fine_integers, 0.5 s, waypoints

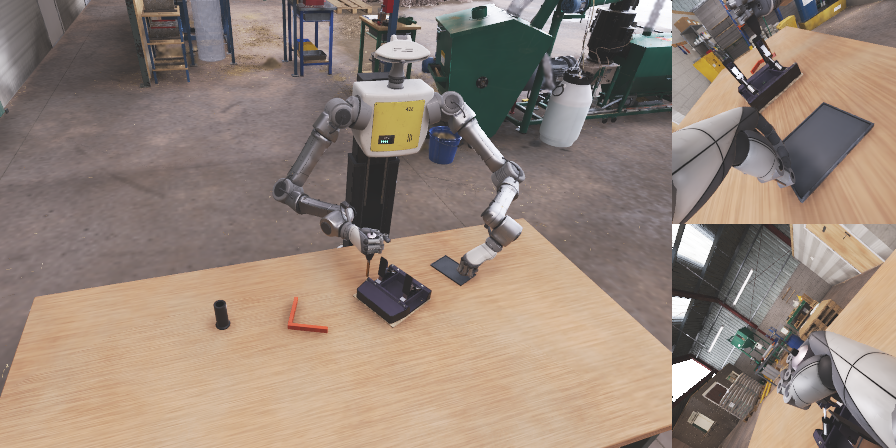R 639 -195 995, 32 95 4, 95 -32 2, 0, tips 22 61 117, 21 38 77, 6 37 76, -10 33 70. L 642 130 782, -8 -1 -100, -19 98 0, 0, tips 19 -45 122, 20 -57 123, 7 -48 68, -11 -47 61. Base. Camera 1713 -692 1892, -78 22 -58, 25 97 4
63919,-19542,99472,-13984,-10314,-14876,0,2184,6078,11654,2115,3778,7712,587,3690,7639,-974,3313,7033,64199,13048,78228,2895,-30447,109,0,1874,-4497,12210,2004,-5680,12293,712,-4826,6824,-1119,-4652,6086,0,0,0

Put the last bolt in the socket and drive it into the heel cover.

63906,-19336,100095,-14044,-10366,-14838,0,2336,6831,11239,2215,4977,6110,597,4585,6237,-1056,4399,6006,64718,11508,81151,3229,-31874,-78,0,1869,-4882,12039,2028,-5298,12111,710,-4827,6837,-1118,-4649,6094,0,17,0
